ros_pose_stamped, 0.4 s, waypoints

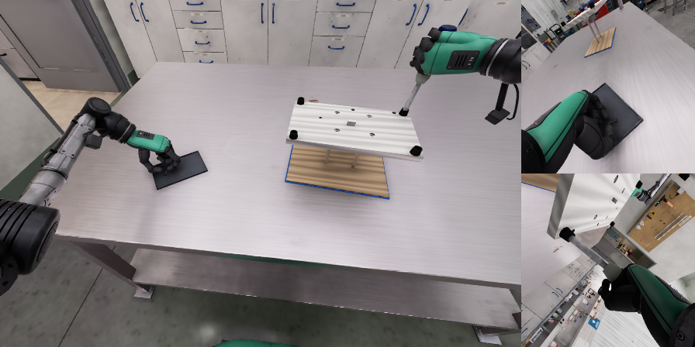R 742 -290 286, 99 7 -9, -8 98 -15, 0, tips 35 64 103, 20 39 66, 6 37 66, -10 33 62, -22 33 59. L 561 345 3, -16 -9 -98, -34 94 -3, 4, tips 17 -33 107, 18 -60 107, 6 -43 74, -10 -40 66, -21 -39 60. Base. Head 7 39. Camera 157 10 491, 65 9 -75, 11 -99 -2
right_pose: {position: {x: 0.7420, y: -0.2897, z: 0.2857}, orientation: {x: -0.083, y: 0.733, z: -0.029, w: 0.675}}
right_gripper: {position: 0.0000}
right_thumb: {thumb_x: 0.0348, thumb_y: 0.0642, thumb_z: 0.1026}
right_index: {index_x: 0.0201, index_y: 0.0389, index_z: 0.0660}
right_middle: {middle_x: 0.0055, middle_y: 0.0372, middle_z: 0.0663}
right_ring: {ring_x: -0.0097, ring_y: 0.0335, ring_z: 0.0616}
right_little: {little_x: -0.0225, little_y: 0.0326, little_z: 0.0586}
left_pose: {position: {x: 0.5614, y: 0.3449, z: 0.0035}, orientation: {x: 0.170, y: -0.981, z: 0.032, w: 0.089}}
left_gripper: {position: 0.0036}
left_thumb: {thumb_x: 0.0175, thumb_y: -0.0333, thumb_z: 0.1067}
left_index: {index_x: 0.0181, index_y: -0.0603, index_z: 0.1074}
left_middle: {middle_x: 0.0064, middle_y: -0.0435, middle_z: 0.0742}
left_ring: {ring_x: -0.0097, ring_y: -0.0401, ring_z: 0.0660}
left_little: {little_x: -0.0209, little_y: -0.0388, little_z: 0.0598}
base: {forward: 0.0000, left: 0.0000, turn_left: 0.000}
head: {pan: 0.114, tilt: 0.681}

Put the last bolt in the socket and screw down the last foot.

right_pose: {position: {x: 0.7433, y: -0.2897, z: 0.2795}, orientation: {x: -0.084, y: 0.729, z: -0.030, w: 0.679}}
right_thumb: {thumb_x: 0.0343, thumb_y: 0.0647, thumb_z: 0.1028}
right_index: {index_x: 0.0201, index_y: 0.0459, index_z: 0.0560}
right_middle: {middle_x: 0.0046, middle_y: 0.0452, middle_z: 0.0613}
right_ring: {ring_x: -0.0099, ring_y: 0.0425, ring_z: 0.0566}
right_little: {little_x: -0.0213, little_y: 0.0405, little_z: 0.0493}
left_pose: {position: {x: 0.5621, y: 0.3444, z: -0.0015}, orientation: {x: 0.162, y: -0.982, z: 0.031, w: 0.089}}
left_gripper: {position: 0.0034}
left_thumb: {thumb_x: 0.0174, thumb_y: -0.0329, thumb_z: 0.1068}
left_index: {index_x: 0.0180, index_y: -0.0601, index_z: 0.1072}
left_middle: {middle_x: 0.0060, middle_y: -0.0437, middle_z: 0.0737}
left_ring: {ring_x: -0.0097, ring_y: -0.0400, ring_z: 0.0659}
left_little: {little_x: -0.0207, little_y: -0.0387, little_z: 0.0598}
